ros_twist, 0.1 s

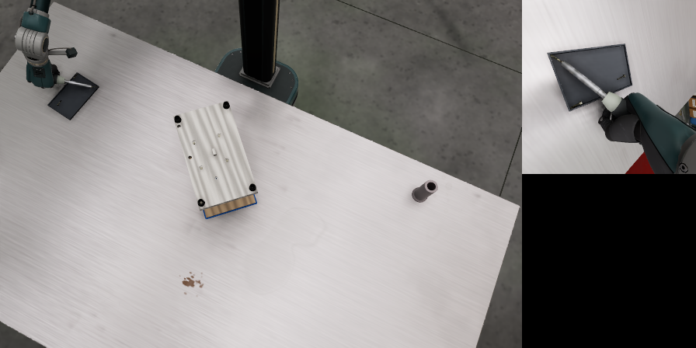R 503 -481 16, -40 -46 -79, 80 25 -54, 0, tips 35 64 102, 20 38 67, 5 37 67, -9 34 63, -22 32 59. Base. Camera 885 477 1310, -28 -13 -95, -44 90 1

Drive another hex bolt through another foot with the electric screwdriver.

twist: {linear: {x: 0.034, y: 0.008, z: -0.017}, angular: {x: 0.27, y: -0.54, z: 0.24}}
gripper: {position: 0.000}
thumb: {thumb_x: 0.000, thumb_y: 0.000, thumb_z: 0.000}
index: {index_x: 0.000, index_y: 0.000, index_z: 0.000}
middle: {middle_x: 0.000, middle_y: 0.000, middle_z: 0.000}
ring: {ring_x: 0.000, ring_y: 0.000, ring_z: 0.000}
little: {little_x: 0.000, little_y: 0.000, little_z: 0.000}
cmd_vel: {linear: {x: 0.000, y: 0.000}, angular: {z: 0.00}}
